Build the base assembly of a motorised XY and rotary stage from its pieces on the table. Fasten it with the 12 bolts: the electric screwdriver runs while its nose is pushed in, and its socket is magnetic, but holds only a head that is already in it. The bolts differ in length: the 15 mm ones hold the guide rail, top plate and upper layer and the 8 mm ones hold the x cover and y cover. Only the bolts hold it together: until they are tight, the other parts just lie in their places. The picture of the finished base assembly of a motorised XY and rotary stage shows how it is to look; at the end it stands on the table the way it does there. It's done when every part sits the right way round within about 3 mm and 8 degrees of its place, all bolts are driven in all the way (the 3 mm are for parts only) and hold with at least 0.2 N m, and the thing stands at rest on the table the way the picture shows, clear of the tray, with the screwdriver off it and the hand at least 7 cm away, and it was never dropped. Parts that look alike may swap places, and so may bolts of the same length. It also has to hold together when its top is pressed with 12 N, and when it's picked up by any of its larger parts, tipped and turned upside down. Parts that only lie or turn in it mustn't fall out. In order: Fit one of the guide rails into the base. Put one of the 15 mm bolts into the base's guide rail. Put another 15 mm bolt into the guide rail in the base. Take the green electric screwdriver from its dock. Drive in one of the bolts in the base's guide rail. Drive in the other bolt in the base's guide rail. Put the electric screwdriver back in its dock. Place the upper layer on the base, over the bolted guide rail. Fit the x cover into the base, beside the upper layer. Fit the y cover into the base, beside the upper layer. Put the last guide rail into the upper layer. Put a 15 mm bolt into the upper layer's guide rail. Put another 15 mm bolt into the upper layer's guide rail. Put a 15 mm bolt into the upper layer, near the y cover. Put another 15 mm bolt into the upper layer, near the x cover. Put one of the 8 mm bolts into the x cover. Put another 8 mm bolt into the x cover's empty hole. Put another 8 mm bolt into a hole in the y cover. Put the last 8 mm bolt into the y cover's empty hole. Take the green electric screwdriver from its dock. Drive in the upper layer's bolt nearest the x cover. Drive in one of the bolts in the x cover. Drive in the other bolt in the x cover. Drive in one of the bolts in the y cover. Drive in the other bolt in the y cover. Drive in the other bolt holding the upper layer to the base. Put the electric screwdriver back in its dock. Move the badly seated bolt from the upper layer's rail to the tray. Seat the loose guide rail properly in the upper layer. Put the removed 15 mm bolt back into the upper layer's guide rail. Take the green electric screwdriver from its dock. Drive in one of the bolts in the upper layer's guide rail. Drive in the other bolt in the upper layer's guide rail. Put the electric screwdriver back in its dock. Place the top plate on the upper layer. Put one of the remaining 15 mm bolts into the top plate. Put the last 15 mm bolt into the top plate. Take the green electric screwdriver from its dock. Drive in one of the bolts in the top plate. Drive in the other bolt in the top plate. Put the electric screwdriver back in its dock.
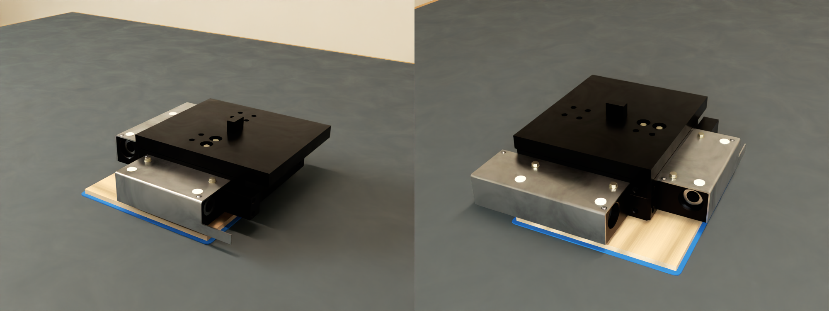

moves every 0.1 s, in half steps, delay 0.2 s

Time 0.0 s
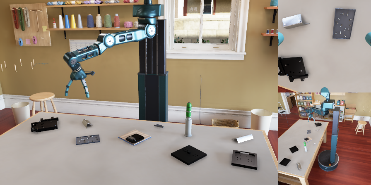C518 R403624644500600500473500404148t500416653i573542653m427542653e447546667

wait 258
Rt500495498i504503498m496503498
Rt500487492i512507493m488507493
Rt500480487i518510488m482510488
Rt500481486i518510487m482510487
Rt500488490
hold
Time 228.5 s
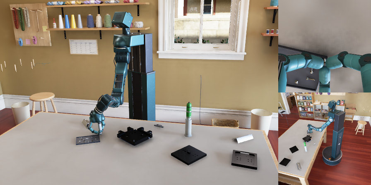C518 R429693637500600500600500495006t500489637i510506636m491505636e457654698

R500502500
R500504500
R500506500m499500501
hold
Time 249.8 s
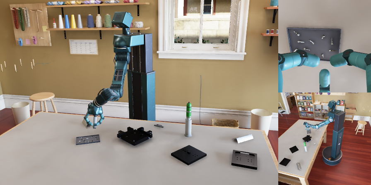C518 R423674625484599505593517467020t500482637i516510637m484509637e458634681

R466494498500516503500
R483496499499508501500
hold
R500500500
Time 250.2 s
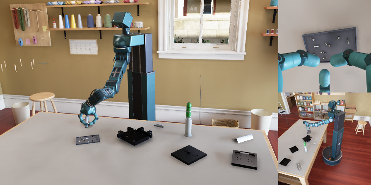C518 R413672625482598507586519453020t500482637i516510637m484509637e452625677

hold
hold
R500506500
R500518500e501516499
R500536500e501534499
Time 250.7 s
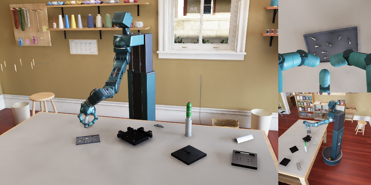C518 R413672625482598506586518452020t500482637i516510637m484509637e451625677

R500548500e500552497
R500552500e500556497
R500550500e500554497
R500540500e500542497
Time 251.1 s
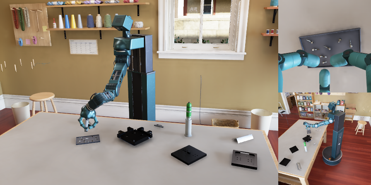C518 R413680625482598506586518453020t500482637i516510637m484509637e451631677

R501522499
hold
R500500500
hold
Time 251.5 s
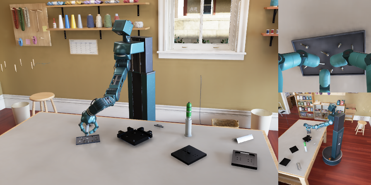C518 R413687625482598506586518452020t500482637i516510637m484509637e451639677

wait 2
R500500500
hold
R500502500
R500510500501500501500
R500520500
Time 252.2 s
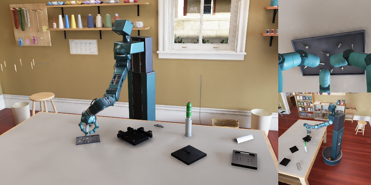C518 R413687625482598506586518453020t500482637i516510637m484509637e451639677

R501524501
R501520501500502500500
R500512500
hold
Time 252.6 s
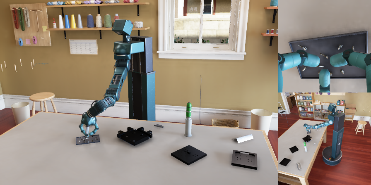C518 R413690625482598506586519453020t500482637i516510637m484509637e452639677

hold
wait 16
R500502500500498500500t500505500i496497500m505497500
R500506500500494500500
R497510500500492500500t500502500i498499500m502499500
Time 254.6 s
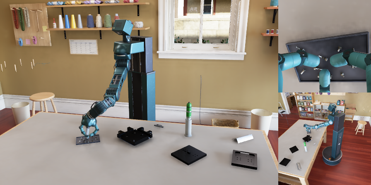C518 R413692625482598506586519452020t500482637i516510637m484509637e452639677

R497514500500492500500t500502498i497498498m503498497
R499514499t500503498i496497497m505497497
R500514500
R500510500
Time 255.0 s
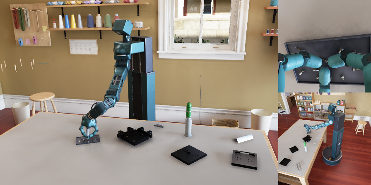C518 R413694625481598506588519456012t500486636i513507636m488507636e452641678

Rt500498501i502501502m497502502
Rt500498502
hold
hold
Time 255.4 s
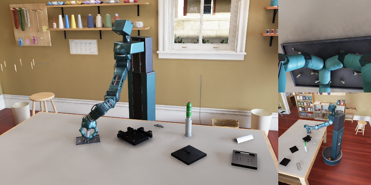C518 R413696625481598505588519456004t500488635i510505634m492505634e452641678

hold
hold
R500502500
R500504500
